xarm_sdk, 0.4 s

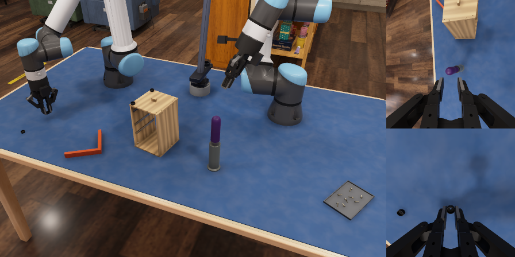R 457 -524 52, 0 0 -100, -91 41 0, 15. L 437 259 331, 31 -34 -89, -93 6 -35, 28. Camera 1363 506 845, -75 -30 -59, -37 93 0
right.set_servo_cartesian([457.2, -524.2, 51.6, -179.8, 0.2, -114.2])
right.set_gripper_position(152)
left.set_servo_cartesian([436.6, 258.7, 331.2, -158.4, -17.7, -100.4])
left.set_gripper_position(274)

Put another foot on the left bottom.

right.set_servo_cartesian([448.7, -452.1, 110.6, -180.0, 0.1, -114.2])
right.set_gripper_position(80)
left.set_servo_cartesian([436.7, 258.7, 331.4, -158.4, -17.7, -100.5])
